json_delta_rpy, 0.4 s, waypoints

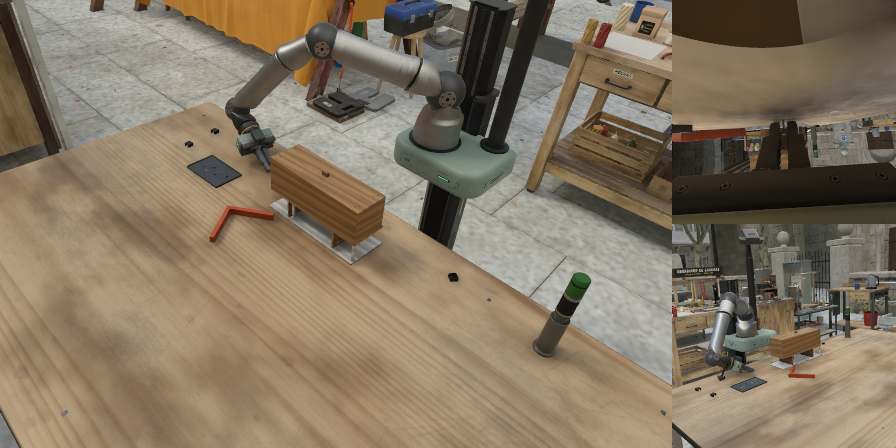R 469 -293 776, 15 87 -47, -99 17 -1, 7. Base. Camera 1252 696 1620, -57 -51 -65, -70 71 6

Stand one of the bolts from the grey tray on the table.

{"arm": {"position": {"x": -0.1, "y": 0.1, "z": -1.6}, "rotation": {"roll": -0.1, "pitch": 0.1, "yaw": 0.0}, "grip": 0.09}, "base": {"forward": 0.0, "left": 0.4, "turn_left": 0.0}}
